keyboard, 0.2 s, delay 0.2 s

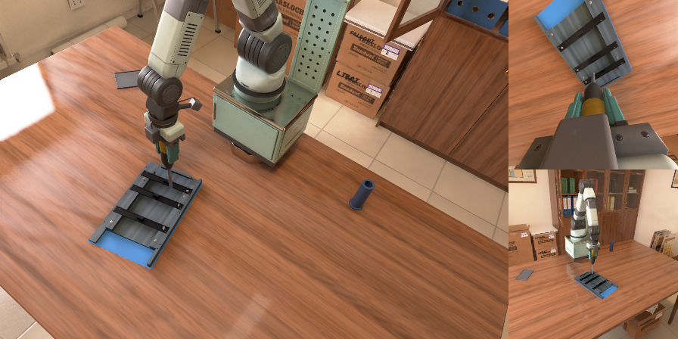R -140 740 623, 0 100 0, -74 0 67, 37. Camera 1703, 10 78 62, 99 -12 0

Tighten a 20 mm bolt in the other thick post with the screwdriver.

> a32 f4 w11 x37
